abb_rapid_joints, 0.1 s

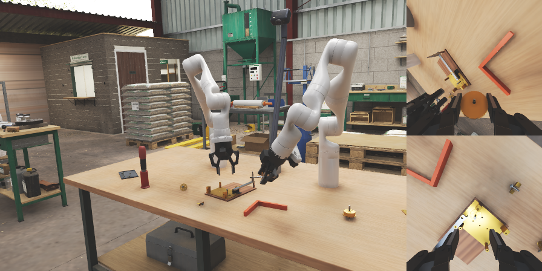R joints 18 42 -35 89 24 54 -25, 448 7 887, -1 7 -100, 57 -82 -6, 54. L joints -24 41 -25 96 -22 60 61, 489 220 908, -16 -59 -79, 64 55 -54, 43. Camera 1568 829 1297, -75 -63 -18, -64 77 -5
T_ROB_R: MoveAbsJ [17.9,41.9,-35.2,89.3,24.2,54.2,-24.8], vmax, fine, tool0;
T_ROB_R: g_MoveTo 53.8;
T_ROB_L: MoveAbsJ [-24.1,41.5,-24.6,95.9,-22.3,60.4,60.6], vmax, fine, tool0;
T_ROB_L: g_MoveTo 43.3;

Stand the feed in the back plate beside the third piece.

T_ROB_R: MoveAbsJ [5.5,42.5,-44.2,94.3,22.6,47.8,-13.6], vmax, fine, tool0;
T_ROB_R: g_MoveTo 41.1;
T_ROB_L: MoveAbsJ [-24.5,43.8,-28.8,96.2,-25.0,59.3,65.5], vmax, fine, tool0;
T_ROB_L: g_MoveTo 33.5;
